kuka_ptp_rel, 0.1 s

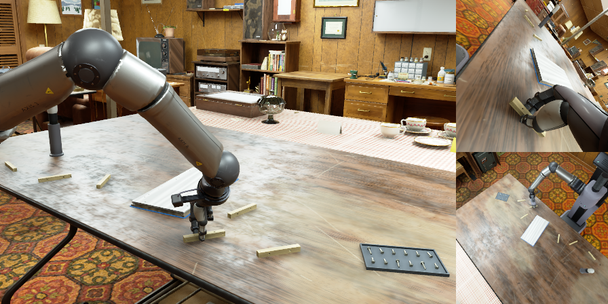R joints 149 53 -22 90 12 -47 -116, 412 -388 13, 1 0 -100, 53 85 1, 7, tips 12 29 105, 20 48 106, 5 49 105, -9 34 51. Torso joints 656. Base. Camera -221 -957 438, 76 59 -27, 62 -79 1

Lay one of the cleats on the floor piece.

GRIP(0.0)
SET_ring({ring_x 0.0, ring_y 1.0, ring_z -1.2})
